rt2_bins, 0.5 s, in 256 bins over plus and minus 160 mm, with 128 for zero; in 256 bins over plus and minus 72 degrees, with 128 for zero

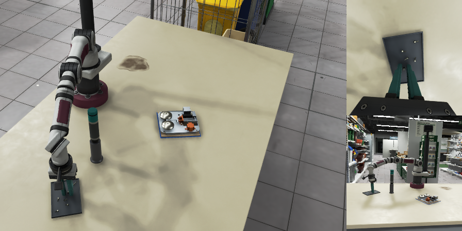R 222 -505 777, -4 8 -100, -93 -38 0, 13. Camera 786 -1160 1820, -24 73 -64, 93 36 7

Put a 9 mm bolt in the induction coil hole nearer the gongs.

0 129 127 126 128 128 128 214
